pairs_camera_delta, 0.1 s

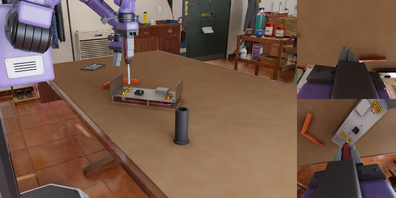R -84 -187 1076, 1 94 35, 52 30 -80, 28. L -179 -197 1486, -13 98 13, 80 18 -58, 7. Base. Camera 1155, -2 -94 -35

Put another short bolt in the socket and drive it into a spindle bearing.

R: position x=-4 y=+13 z=-2 rotation rx=+0.1 ry=+4.7 rz=+1.7 grip=-28 | L: position x=-48 y=-11 z=+48 rotation rx=+8.5 ry=+14.6 rz=-2.3 grip=+2 | base forward=+0 left=+0 turn_left=+0.0
